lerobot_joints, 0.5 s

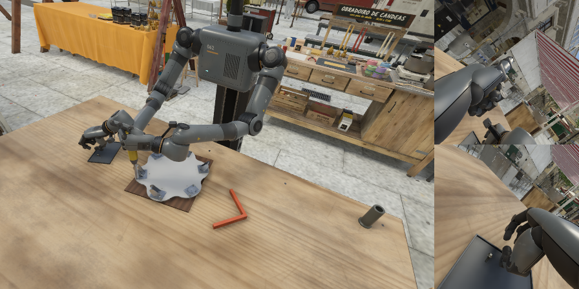R joints 22 18 -20 74 -27 -84 88, 628 -356 25, 11 -22 -97, 41 -88 24, 2, tips 17 33 107, 25 60 109, 6 44 75, -13 40 66. L joints 33 6 -21 78 105 -37 10, 627 -141 239, -23 -97 11, -97 22 -11, 0, tips 69 -94 79, 24 -35 66, 6 -33 64, -12 -31 60. Torso joints 639. Camera 1036 405 690, -72 -30 -63, -46 88 11
{"right_j1.pos": 21.6, "right_j2.pos": 18.4, "right_j3.pos": -20.1, "right_j4.pos": 74.4, "right_j5.pos": -26.5, "right_j6.pos": -84.5, "right_j7.pos": 87.6, "right_grip.pos": 2, "right_thumb_x.pos": 17.0, "right_thumb_y.pos": 32.9, "right_thumb_z.pos": 107.4, "right_index_x.pos": 25.1, "right_index_y.pos": 59.5, "right_index_z.pos": 109.1, "right_middle_x.pos": 5.6, "right_middle_y.pos": 43.8, "right_middle_z.pos": 75.1, "right_ring_x.pos": -13.1, "right_ring_y.pos": 39.8, "right_ring_z.pos": 66.2, "left_j1.pos": 32.7, "left_j2.pos": 6.2, "left_j3.pos": -20.5, "left_j4.pos": 77.6, "left_j5.pos": 105.1, "left_j6.pos": -36.7, "left_j7.pos": 10.1, "left_grip.pos": 0, "left_thumb_x.pos": 68.5, "left_thumb_y.pos": -94.1, "left_thumb_z.pos": 79.3, "left_index_x.pos": 24.0, "left_index_y.pos": -34.6, "left_index_z.pos": 65.9, "left_middle_x.pos": 5.6, "left_middle_y.pos": -32.9, "left_middle_z.pos": 63.9, "left_ring_x.pos": -12.4, "left_ring_y.pos": -30.8, "left_ring_z.pos": 60.5, "t1.pos": 639.1}

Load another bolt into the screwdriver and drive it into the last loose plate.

{"right_j1.pos": 21.6, "right_j2.pos": 18.3, "right_j3.pos": -20.1, "right_j4.pos": 74.3, "right_j5.pos": -26.5, "right_j6.pos": -84.5, "right_j7.pos": 87.6, "right_grip.pos": 3, "right_thumb_x.pos": 17.0, "right_thumb_y.pos": 33.2, "right_thumb_z.pos": 107.5, "right_index_x.pos": 25.3, "right_index_y.pos": 59.5, "right_index_z.pos": 109.1, "right_middle_x.pos": 5.6, "right_middle_y.pos": 43.9, "right_middle_z.pos": 74.6, "right_ring_x.pos": -13.3, "right_ring_y.pos": 39.7, "right_ring_z.pos": 66.0, "left_j1.pos": 32.7, "left_j2.pos": 6.4, "left_j3.pos": -20.4, "left_j4.pos": 77.6, "left_j5.pos": 105.1, "left_j6.pos": -37.0, "left_j7.pos": 9.9, "left_grip.pos": 0, "left_thumb_x.pos": 66.9, "left_thumb_y.pos": -94.7, "left_thumb_z.pos": 78.9, "left_index_x.pos": 24.0, "left_index_y.pos": -36.2, "left_index_z.pos": 61.8, "left_middle_x.pos": 5.6, "left_middle_y.pos": -36.5, "left_middle_z.pos": 58.0, "left_ring_x.pos": -12.4, "left_ring_y.pos": -34.4, "left_ring_z.pos": 56.1, "t1.pos": 639.0}
